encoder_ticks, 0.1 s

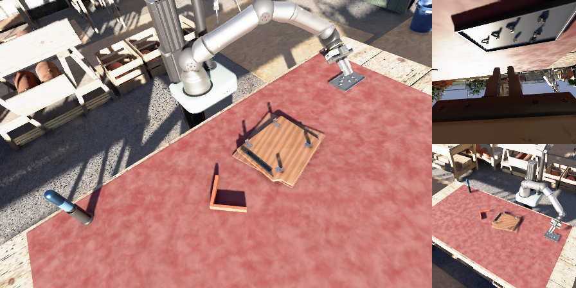R joints -58 59 9 64 -73 65 -65, 521 556 66, 81 -17 -56, 22 98 1, 11. Torso joints 403. Base. Camera 1001 -423 808, -57 27 -77, 58 80 -15
1383,2721,2152,2781,1214,2789,1305,11,403,0,0,2048

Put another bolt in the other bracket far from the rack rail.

1362,2761,2133,2751,1174,2765,1312,11,403,0,0,2048
